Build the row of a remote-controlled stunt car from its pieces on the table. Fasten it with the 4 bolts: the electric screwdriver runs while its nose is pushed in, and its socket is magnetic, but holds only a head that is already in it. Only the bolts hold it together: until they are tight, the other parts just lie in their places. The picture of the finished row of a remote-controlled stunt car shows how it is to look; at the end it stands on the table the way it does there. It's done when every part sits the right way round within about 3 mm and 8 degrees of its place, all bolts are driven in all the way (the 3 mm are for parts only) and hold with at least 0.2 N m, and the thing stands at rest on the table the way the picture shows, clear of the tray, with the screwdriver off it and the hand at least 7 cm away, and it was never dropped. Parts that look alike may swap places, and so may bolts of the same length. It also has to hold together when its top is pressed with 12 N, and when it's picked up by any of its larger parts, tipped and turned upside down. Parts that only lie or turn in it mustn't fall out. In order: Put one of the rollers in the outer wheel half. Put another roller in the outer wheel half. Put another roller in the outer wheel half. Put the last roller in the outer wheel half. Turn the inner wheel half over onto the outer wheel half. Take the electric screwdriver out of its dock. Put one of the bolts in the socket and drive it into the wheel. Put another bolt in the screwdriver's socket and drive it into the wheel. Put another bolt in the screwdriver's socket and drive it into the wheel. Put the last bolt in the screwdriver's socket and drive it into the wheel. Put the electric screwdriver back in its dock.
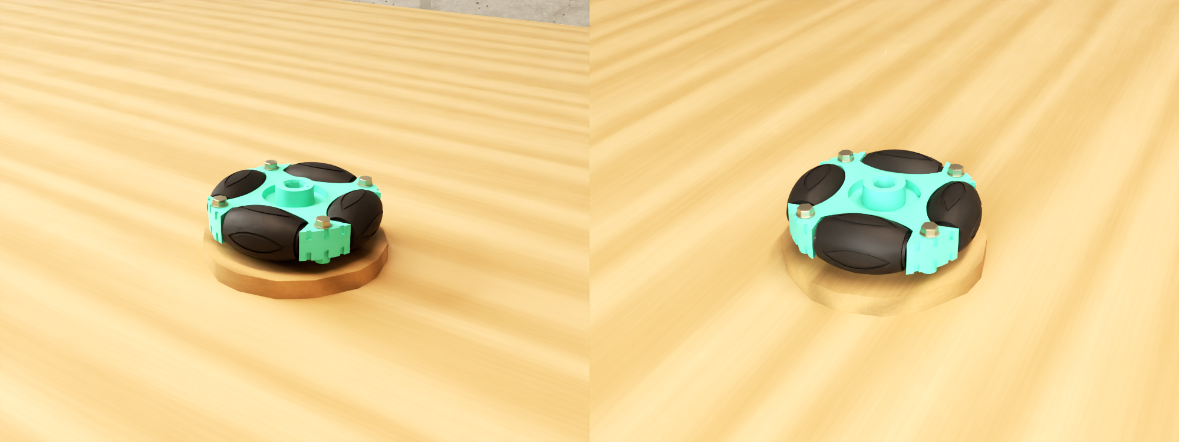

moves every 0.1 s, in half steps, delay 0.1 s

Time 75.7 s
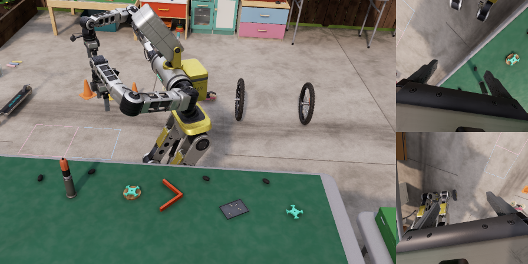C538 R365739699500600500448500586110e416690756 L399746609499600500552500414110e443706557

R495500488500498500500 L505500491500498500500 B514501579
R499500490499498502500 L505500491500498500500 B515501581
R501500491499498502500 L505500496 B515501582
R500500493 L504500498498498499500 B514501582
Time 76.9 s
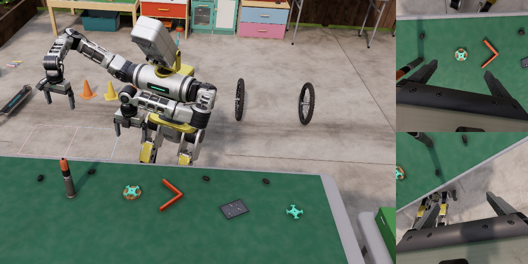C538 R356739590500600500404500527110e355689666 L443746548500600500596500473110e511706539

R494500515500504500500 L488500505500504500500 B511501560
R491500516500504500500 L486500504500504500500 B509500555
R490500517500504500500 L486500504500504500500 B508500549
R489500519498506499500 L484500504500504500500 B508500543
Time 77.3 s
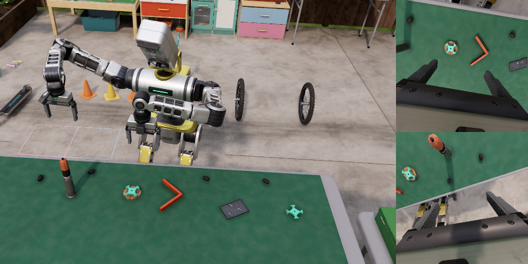C538 R364739569500600500401500512110e351691641 L457746540500600500599500488110e526706543

R487500518500506500500 L483500502500504500500 B507500537
R486502520500504500500 L481500501500506500500 B505500531
R485500522500506500500 L482500503500506500500 B504500524
R484498523500506500500 L481498505500506500500 B503500517
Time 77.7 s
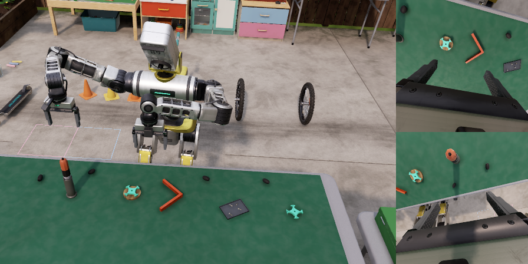C538 R369739559500600500400500505110e349695628 L463746536500600500600500494110e532706546

R484500521500506500500 L478500501500506500500 B502500510
R483502522500506500500 L478500501500506500500
R485500522500506500500 L480500502500506500500
R488500516500504500500 L485500503499504502500
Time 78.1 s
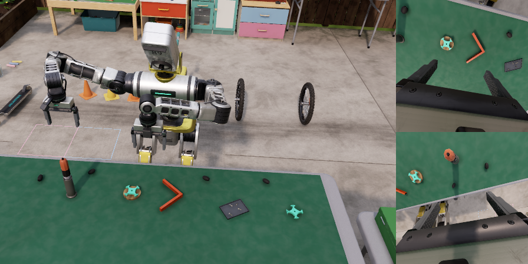C538 R367739560500600499400500508110e346700627 L461746536500600500600500492110e531706547

R492500509 L490500501
L496500500500502500500
hold
hold
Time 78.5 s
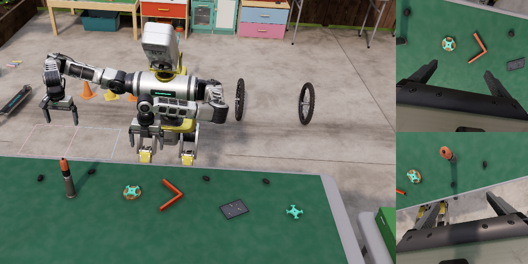C538 R366739562500600499400500509110e345703629 L459746536500600500600500490110e529706547

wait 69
L502502501
L509506505500496500500
L517514510500490500492
L535526515500484500500
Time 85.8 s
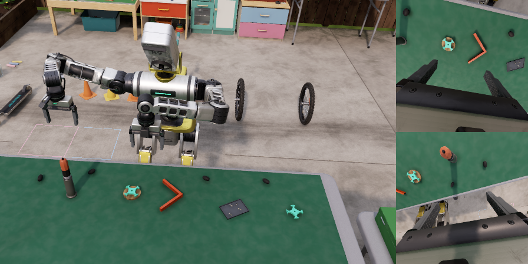C538 R366739562500600499400500509110e345703629 L460746536500600500600500492110e530706547

L551536520500476500491
L559544525500470500500
L565548528500466500492
L568550530500464500500
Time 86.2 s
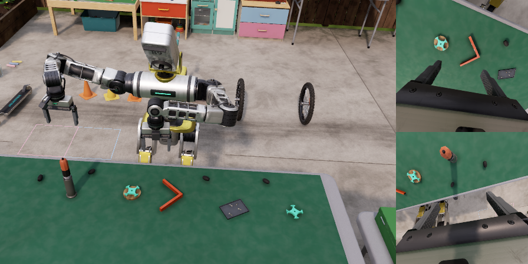C538 R366739562500600499400500509110e345703629 L470754541500600499600500509093e541709547

L572552532503464499491
L576552532501464498500
L578552533500464500491
L579552536500464500500
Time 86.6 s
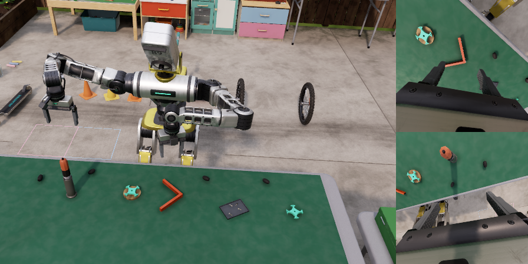C538 R366739562501600499400501509110e345703629 L486766547500600500593500536076e558715552

L579550536501464498492
L577550535501464498500e572520555
L573554533500466500491
L572554532500466500500
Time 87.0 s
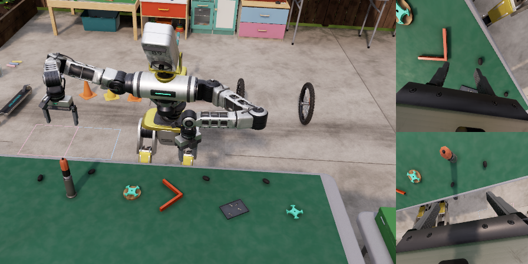C538 R366739562500600499400500509110e346704628 L504777555500600500579500561059e575721562

L569554528500466500492
L562556524500468500500
L553552521501474498500e538514559
L539544516501482498500
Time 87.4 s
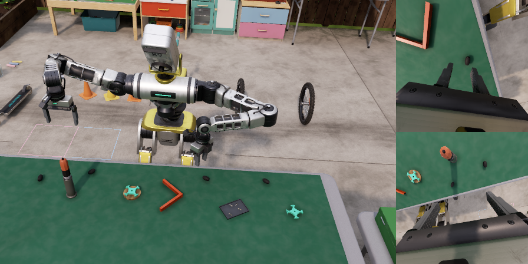C538 R366739562500600499400500509110e346704628 L519789561500600499561501579042e589728577

L525538509500490500500
L511526504500496500500
L504514500
hold
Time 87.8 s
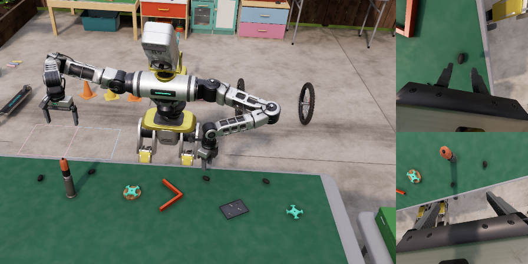C538 R366739562500600499400500509110e345703629 L525798563500600500554500584042e593730584

L500502500
hold
hold
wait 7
L499512497
